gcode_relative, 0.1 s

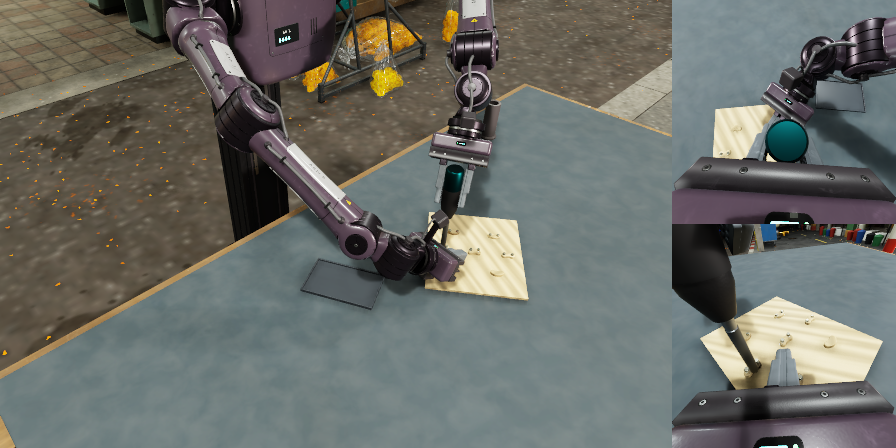R 650 -13 22, 10 88 -47, 99 -11 1, 0. L 614 -26 155, 26 -51 -82, -89 -45 0, 35. Base. Camera 1070 -746 772, -57 52 -64, 68 73 -1

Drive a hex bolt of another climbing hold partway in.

T2 G91 G1 X-1.1 Y0.4 Z-0.3 A0.0 B0.0 C0.0 S0.0
